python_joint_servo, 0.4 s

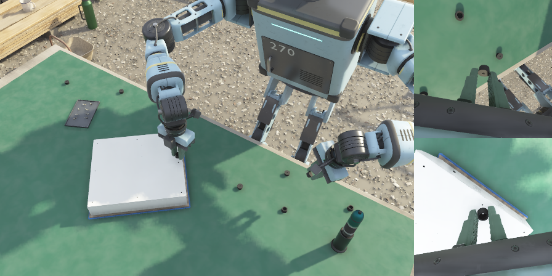R joints 103 31 -89 82 81 -84 51, 565 -178 867, 0 0 -100, 0 100 0, 18. L joints 93 63 -82 119 93 -72 15, 402 228 883, -8 -35 -93, -59 -74 33, 18. Torso joints 435. Base. Camera 1137 315 1819, -54 -36 -76, -55 83 0
right.servo_j([1.790, 0.540, -1.562, 1.427, 1.419, -1.460, 0.897])
right.gripper.move(0.018)
left.servo_j([1.615, 1.099, -1.429, 2.071, 1.620, -1.252, 0.265])
left.gripper.move(0.018)
torso.move(0.435)
base.move(0.000, 0.000, 0.000)

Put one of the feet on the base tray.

right.servo_j([1.791, 0.540, -1.561, 1.424, 1.420, -1.461, 0.885])
right.gripper.move(0.000)
left.servo_j([1.567, 1.167, -1.360, 2.090, 1.699, -1.094, -0.054])
left.gripper.move(0.000)
